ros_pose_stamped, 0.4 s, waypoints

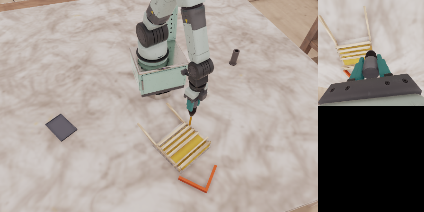R 325 61 197, -1 0 -100, -44 90 0, 36. Camera 901 -280 1010, -59 19 -78, 30 95 0
pose: {position: {x: 0.3249, y: 0.0612, z: 0.1967}, orientation: {x: 0.224, y: -0.975, z: 0.001, w: 0.005}}
gripper: {position: 0.0358}

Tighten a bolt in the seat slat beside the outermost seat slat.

pose: {position: {x: 0.3241, y: 0.0617, z: 0.1943}, orientation: {x: 0.224, y: -0.975, z: 0.001, w: 0.005}}
gripper: {position: 0.0002}
